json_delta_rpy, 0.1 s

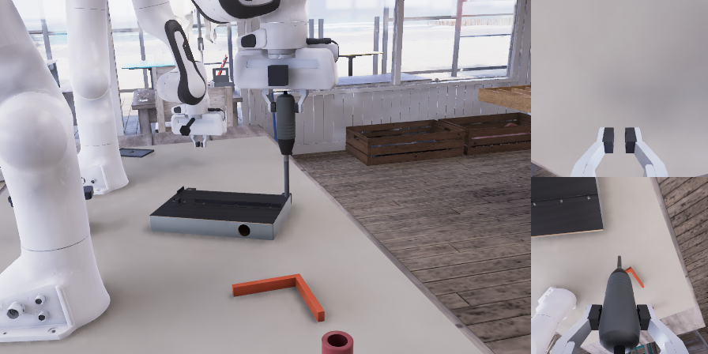R 495 -270 322, 0 0 -100, 85 -53 0, 38. L 379 500 74, 2 -2 -100, -83 55 -3, 12. Camera 260 -1189 486, 19 93 -31, 98 -21 -4

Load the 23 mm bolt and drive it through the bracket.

{"right": {"grip": 0.00}, "left": {"position": {"x": -7.8, "y": 16.2, "z": -0.7}, "rotation": {"roll": 0.0, "pitch": 0.1, "yaw": 6.9}}}
